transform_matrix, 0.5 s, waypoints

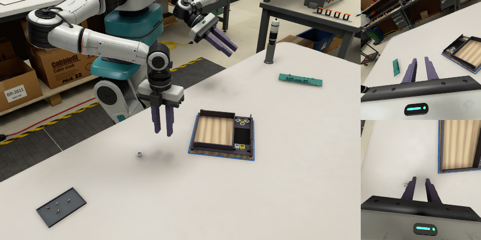R 331 -477 88, 1 0 -100, 99 -12 1, 32. L 473 -69 202, 85 -24 -47, -39 -89 -25, 27. Base. Camera 617 -1194 718, -24 76 -61, 96 29 -1
right matrix: 0.115 0.993 0.008 0.331 0.993 -0.115 0.001 -0.477 0.002 0.008 -1.000 0.088; gripper: 0.032
left matrix: 0.360 -0.387 0.849 0.473 -0.391 -0.889 -0.239 -0.069 0.847 -0.246 -0.472 0.202; gripper: 0.027
base: 0.000 0.000 0.000

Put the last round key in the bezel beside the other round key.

right matrix: 0.147 0.989 0.002 0.267 0.989 -0.147 -0.001 -0.529 -0.001 0.002 -1.000 0.062
left matrix: 0.362 -0.388 0.848 0.473 -0.391 -0.889 -0.239 -0.069 0.846 -0.245 -0.473 0.202
